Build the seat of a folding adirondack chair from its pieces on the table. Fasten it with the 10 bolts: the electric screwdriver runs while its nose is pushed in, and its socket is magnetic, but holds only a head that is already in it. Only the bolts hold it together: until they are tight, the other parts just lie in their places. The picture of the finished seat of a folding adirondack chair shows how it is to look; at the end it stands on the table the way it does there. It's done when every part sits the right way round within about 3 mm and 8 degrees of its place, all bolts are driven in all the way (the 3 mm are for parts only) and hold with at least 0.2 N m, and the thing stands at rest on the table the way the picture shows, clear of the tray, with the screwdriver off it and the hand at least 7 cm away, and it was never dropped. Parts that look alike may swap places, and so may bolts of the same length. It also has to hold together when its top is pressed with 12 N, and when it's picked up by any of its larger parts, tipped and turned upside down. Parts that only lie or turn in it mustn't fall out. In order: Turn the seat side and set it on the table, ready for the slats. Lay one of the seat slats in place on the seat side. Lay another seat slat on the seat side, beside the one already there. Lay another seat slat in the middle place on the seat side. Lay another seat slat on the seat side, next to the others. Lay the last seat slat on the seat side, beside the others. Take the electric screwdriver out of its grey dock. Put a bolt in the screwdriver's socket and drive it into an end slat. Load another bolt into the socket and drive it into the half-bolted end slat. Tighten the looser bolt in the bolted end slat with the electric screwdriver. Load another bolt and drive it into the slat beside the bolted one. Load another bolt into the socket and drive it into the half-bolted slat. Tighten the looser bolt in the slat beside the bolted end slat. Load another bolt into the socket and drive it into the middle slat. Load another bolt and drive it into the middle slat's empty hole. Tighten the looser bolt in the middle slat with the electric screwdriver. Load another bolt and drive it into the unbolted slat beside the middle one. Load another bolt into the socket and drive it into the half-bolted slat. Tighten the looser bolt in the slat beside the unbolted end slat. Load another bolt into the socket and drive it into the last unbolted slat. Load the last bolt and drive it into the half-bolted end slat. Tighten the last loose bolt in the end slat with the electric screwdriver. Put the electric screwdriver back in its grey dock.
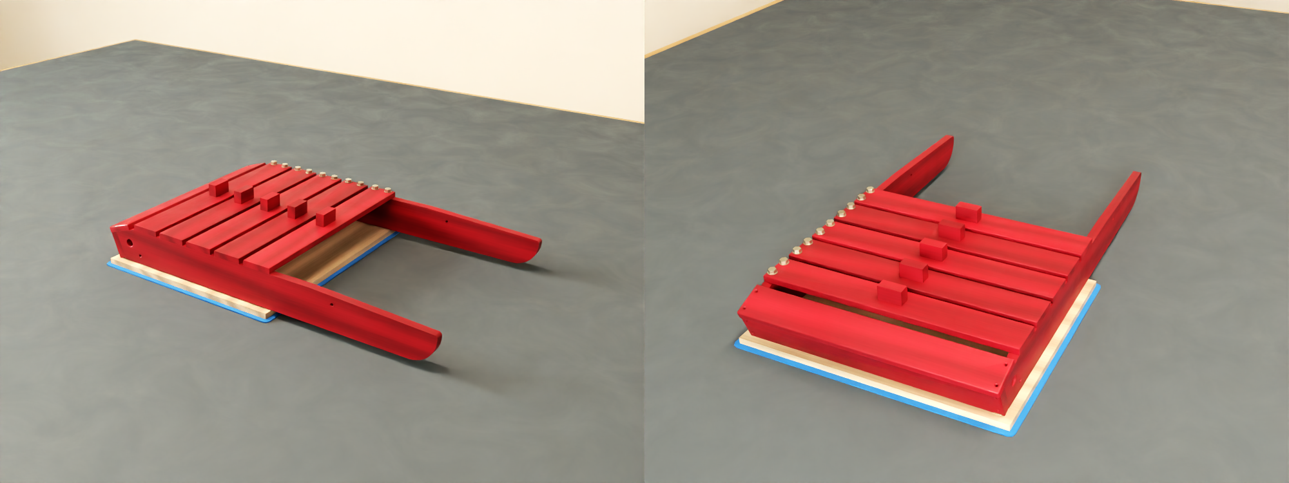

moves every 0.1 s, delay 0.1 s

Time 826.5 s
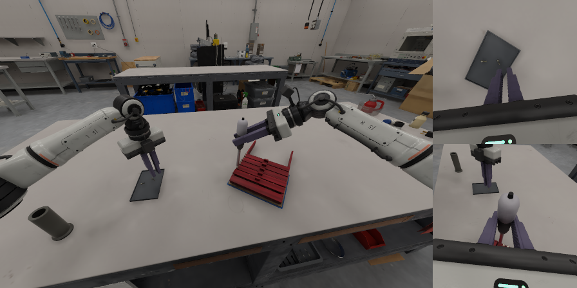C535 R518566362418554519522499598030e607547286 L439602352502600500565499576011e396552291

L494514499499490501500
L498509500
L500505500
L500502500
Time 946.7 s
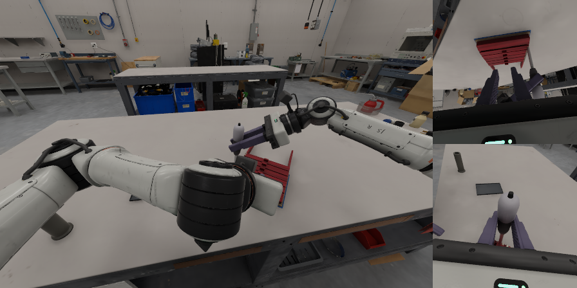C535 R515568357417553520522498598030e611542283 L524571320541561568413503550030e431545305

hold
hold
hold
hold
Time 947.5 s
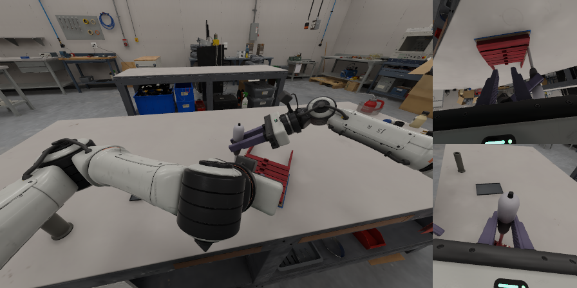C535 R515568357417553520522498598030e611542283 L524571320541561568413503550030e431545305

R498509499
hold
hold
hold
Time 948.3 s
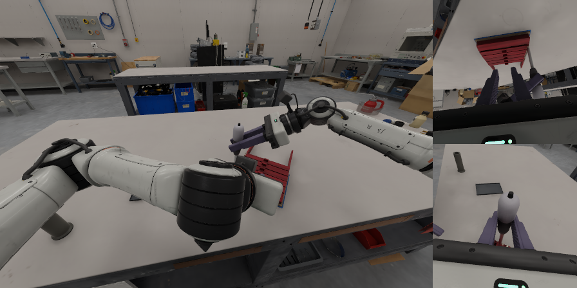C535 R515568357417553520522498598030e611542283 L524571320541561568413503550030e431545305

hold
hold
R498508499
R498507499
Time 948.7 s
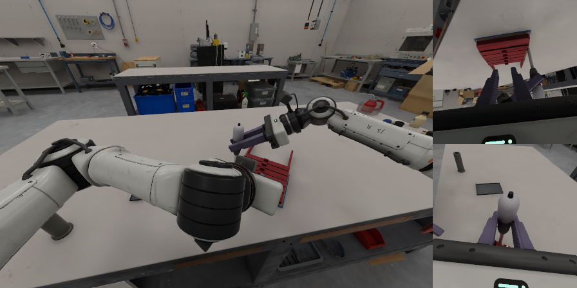C535 R515568357417553520522498598030e611542283 L524571320541561568413503550030e431545305

R498504499
R499502499
hold
R499504499
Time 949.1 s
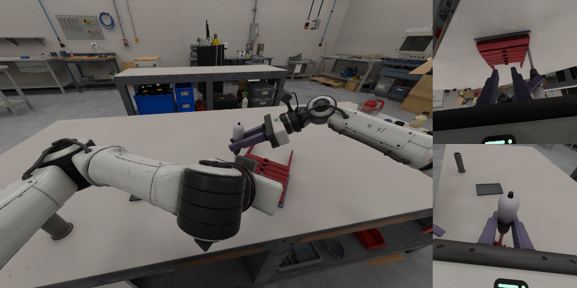C535 R514567356417553519522498598030e611542283 L524571320541561568413503550030e431545305

R499504499
hold
hold
hold
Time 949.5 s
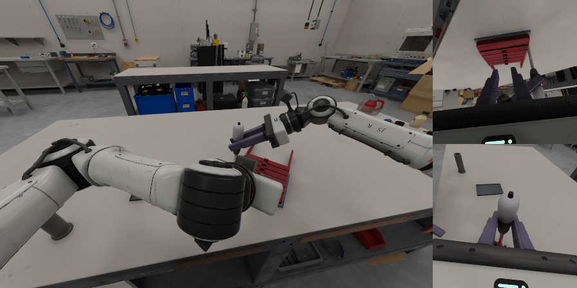C535 R514567356417553519522498598030e611542283 L524571320541561568413503550030e431545305

hold
hold
hold
hold
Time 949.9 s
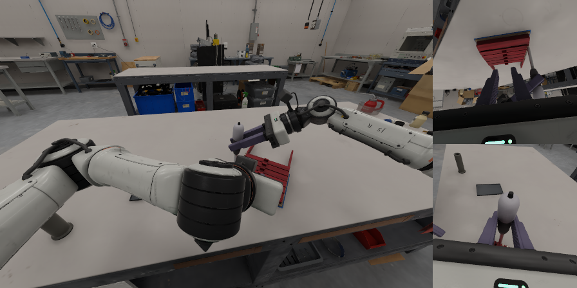C535 R514567356417553519522498598030e611542283 L524571320541561568413503550030e431545305

hold
hold
hold
hold
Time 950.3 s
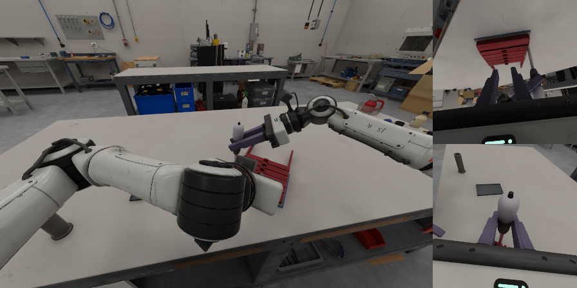C535 R514567356417553519522498598030e611542283 L524571320541561568413503550030e431545305

hold
R499503499
R499501499
R499500499
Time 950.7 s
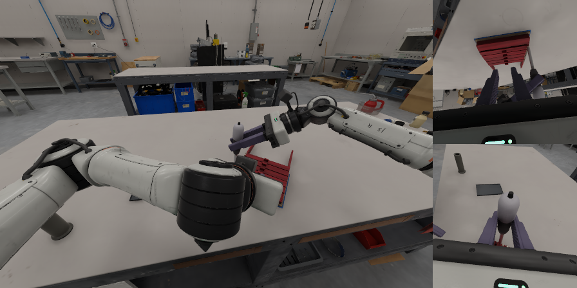C535 R514567356417553519522498598030e611542283 L524571320541561568413503550030e431545305

R500499500
R500500501
R500500502
R499501501
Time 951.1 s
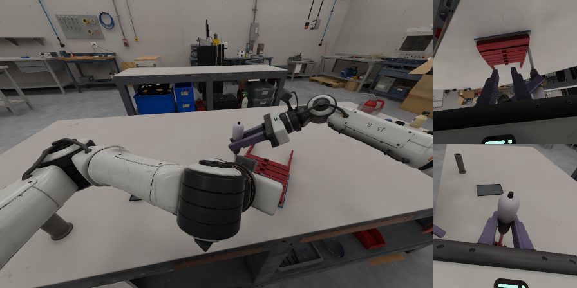C535 R514567356417553519521499598030e610542283 L524571320541561568413503550030e431545305

R498501499
R499501497
R501501496
R502501498
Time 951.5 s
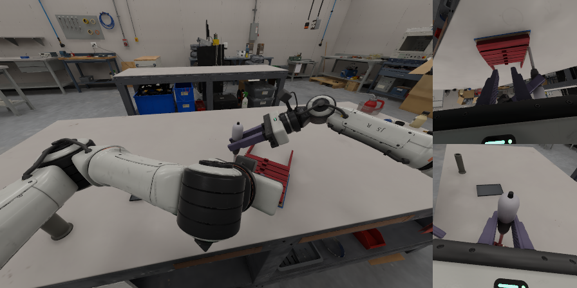C535 R514567356417553519522499598030e611542283 L525571320541561568413503550030e431545305

R503501500
R503501502 L500500500
R502501504
R499501504
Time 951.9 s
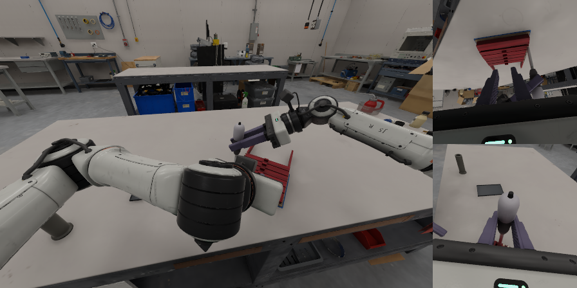C535 R515567356417552519521499598030e611542282 L525571320541561568413503550030e431545305

R498500502
R497500500
R498500498
hold
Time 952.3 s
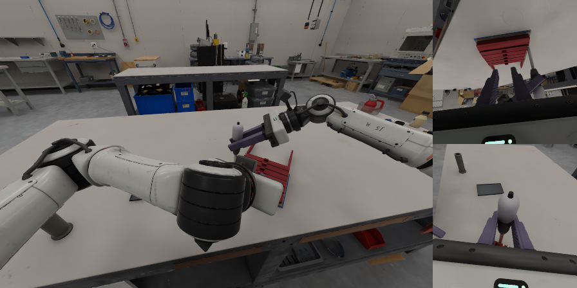C535 R514567356418554518521499598030e610542283 L525571320541561568413503550030e431545305

R500500500
R501503500
R501505500
hold
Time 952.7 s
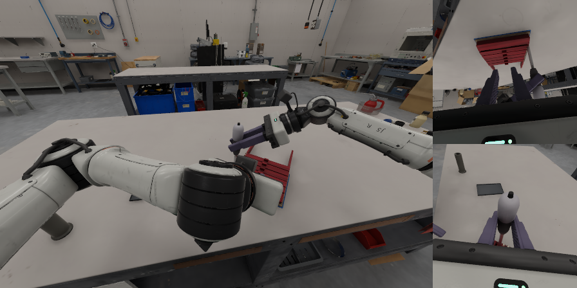C535 R514568356417553519521499598030e611542283 L525571320541561568413503550030e431545305

R500505500
hold
hold
hold
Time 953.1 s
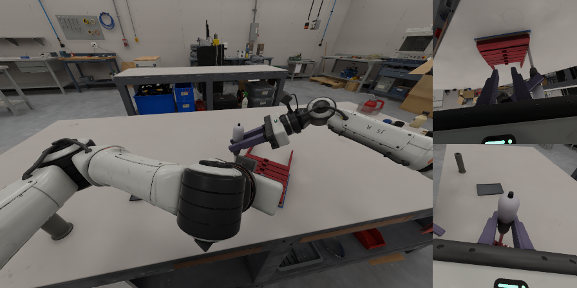C535 R514568356417552519521499598030e611543283 L525571320541561568413503550030e431545305

hold
hold
hold
hold
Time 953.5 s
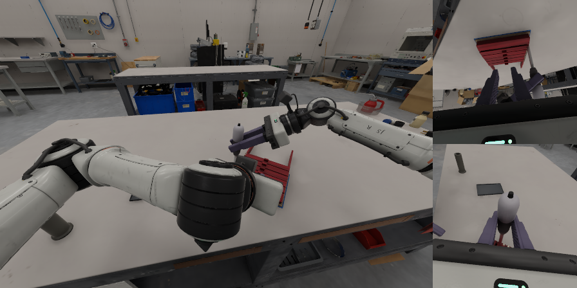C535 R514568356417552519521499598030e611543283 L525571320541561568413503550030e431545305

hold
hold
hold
hold
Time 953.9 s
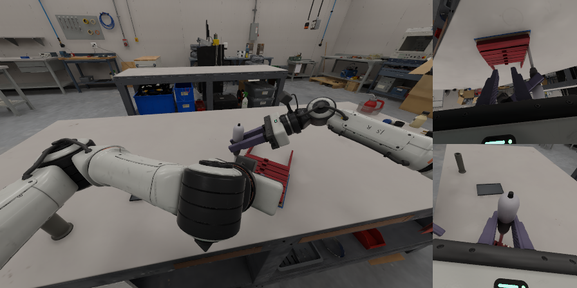C535 R514568356417552519522499598030e611543283 L525571320541561568413503550030e431545305

hold
hold
R499505500
hold
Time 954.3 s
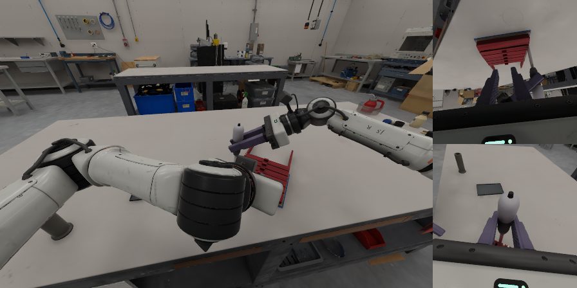C535 R514568356417552519522499598030e611543283 L525571320541561568413503550030e431545305

hold
hold
hold
hold
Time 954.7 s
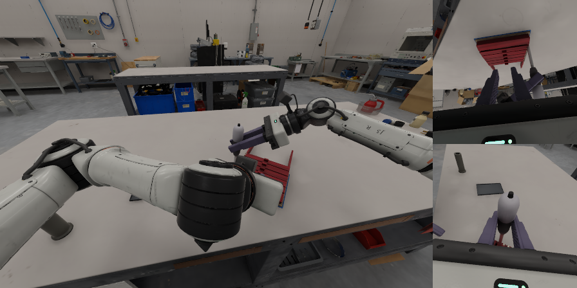C535 R514568356417553519522499598030e611543283 L525571320541561568413503550030e431545305

hold
R500505500
hold
hold
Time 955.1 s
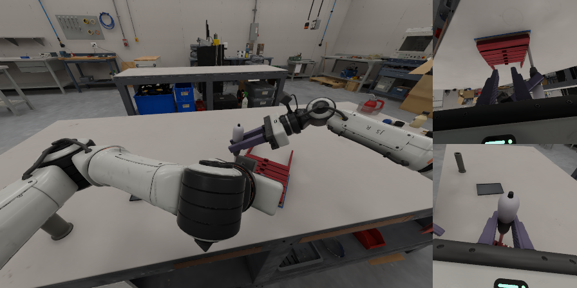C535 R514569356417553519521499598030e611543283 L525571320541561568413503550030e431545305

hold
hold
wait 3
R500505501
hold
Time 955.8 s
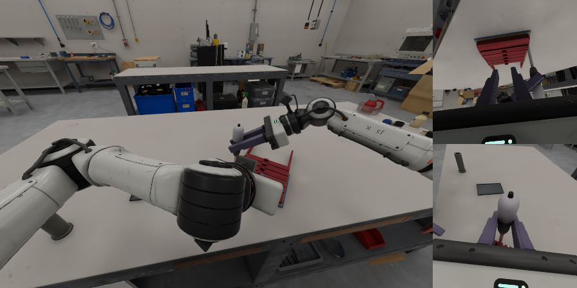C535 R514569356417553519521499598030e611543283 L525571320541561568413503550030e431545305

hold
hold
R499506500
hold
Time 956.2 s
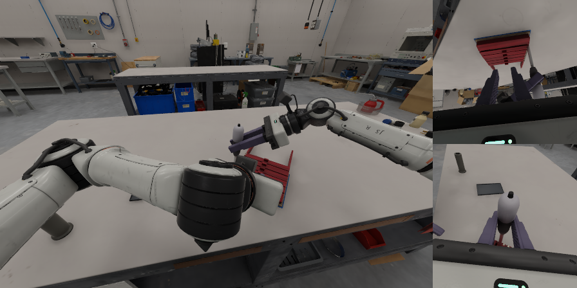C535 R514569356417552519521499598030e611543283 L525571320541561568413503550030e431545305

hold
hold
hold
R500506501
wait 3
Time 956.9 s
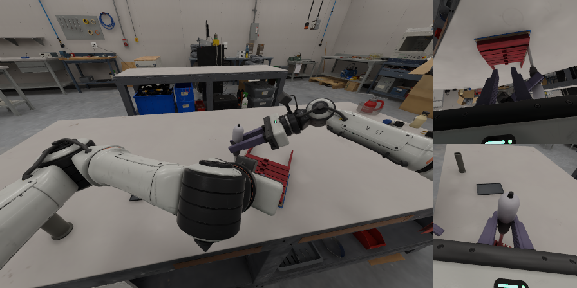C535 R514569356417553519521499598030e611543283 L525571320541561568413503550030e431545305

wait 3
R500505500
R499503500
R499502500
R499500500
hold
hold
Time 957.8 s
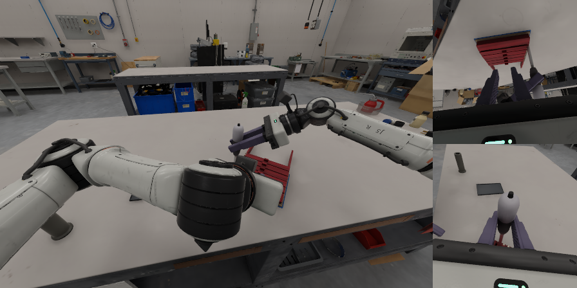C535 R514568356417553519521499598030e611543283 L525571320541561568413503550030e431545305

hold
hold
hold
hold
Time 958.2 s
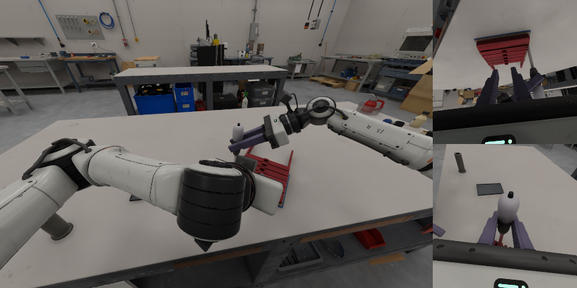C535 R514568356417553519521499598030e611543283 L525571320541561568413503550030e431545305

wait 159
R500502500
hold
hold
hold
hold
hold
hold
hold
hold
hold
hold
R500502500500500501500 L500500500500502500500
R502501498502500502500 L501500499500506501500
R505501495504500505500 L502500499500512501500
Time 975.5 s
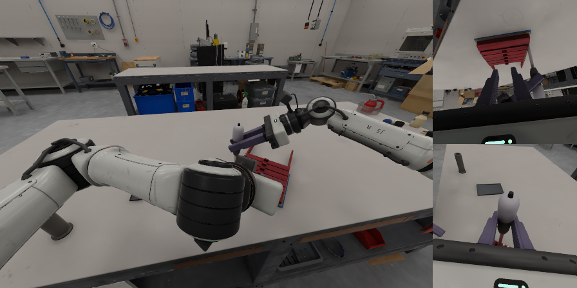C535 R514568356417552519522499598030e611543283 L525571320542561567414503551030e431545305

R508501493507500509500 L504500497499521500500
R511501490509500511500 L504501496499526500500
R512502489510499512500 L503500496500525500500
R512503488510499512500 L503499497500521499500
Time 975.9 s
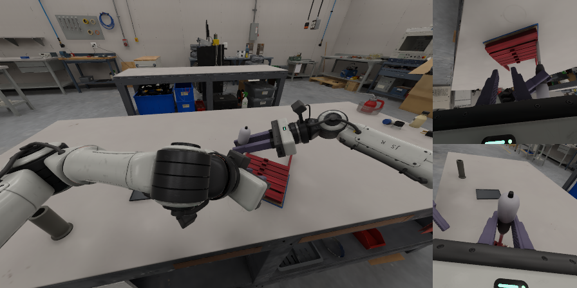C535 R518568353411539524523491597030e617550275 L526571319558562552432502573030e418546302

R512504489510500512500 L502499498500513499500
R511504490509500510500 L501500500501507499500
R508502493507499507500
R505500496504499504500
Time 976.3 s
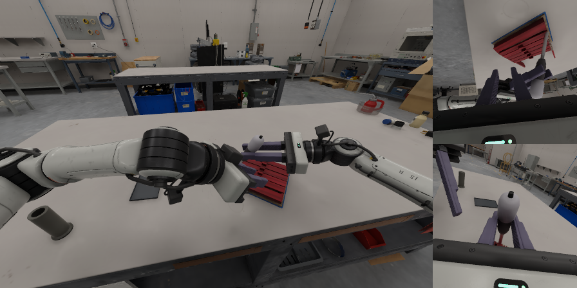C535 R524569348406518529526481595030e623560264 L526571318569561539450502586030e409547299

R504494498 L499500500
R501485500499500499500
R497476502496500496500e502478509
R492473505492499491500
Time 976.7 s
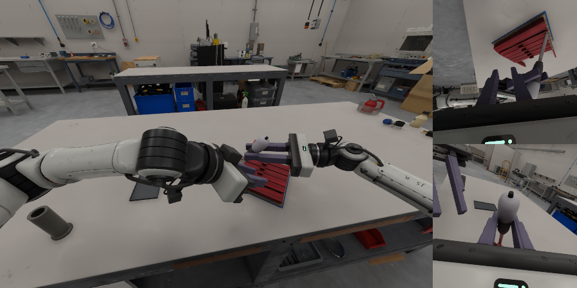C535 R526567347405514529526479594030e623561262 L526571318569561539450502587030e409547299

R485473511488499485500
R481476516486500483500
R481481517486501483500 L500500500
R485487515489502486500
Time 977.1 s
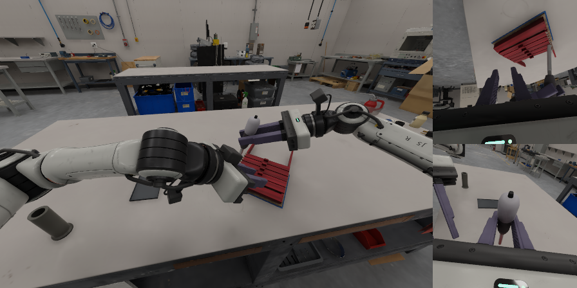C535 R520555351410537523521491597030e618545275 L526571318569561539450502586030e409547299

R490492510494502492500
R495496505497501496500
R498498502
hold
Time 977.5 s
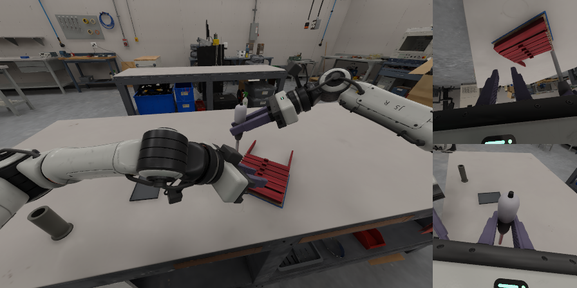C535 R514552356417553519522499598030e610535284 L526571318569561539450502586030e409547299

hold
hold
hold
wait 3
R499499500 L499500500 B500500504
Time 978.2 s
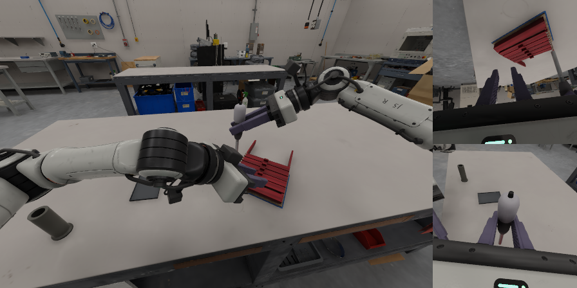C535 R514551356417553519522499598030e609535284 L526571318569561539450502587030e409547299

R495499500500499500500 L496500501500499500500 B500500513
R486499501500497500500 L490500502500497500500 B500500526
R478499501500495500500 L483500504500496500500 B500500539
R474500501500495500500 L480500504500495500500 B500500550
